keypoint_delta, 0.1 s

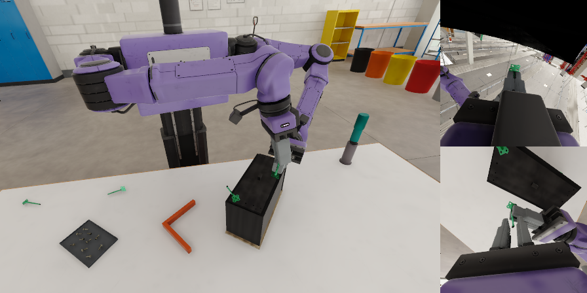R 143 303 396, 24 97 -7, -13 10 99, 18. L 140 338 401, -48 -5 -88, 87 8 -48, 4. Base. Camera 1334, -2 56 83, 100 4 0

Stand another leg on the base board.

R500500500498502518502498483 L500500500496499502504500498 B500500500
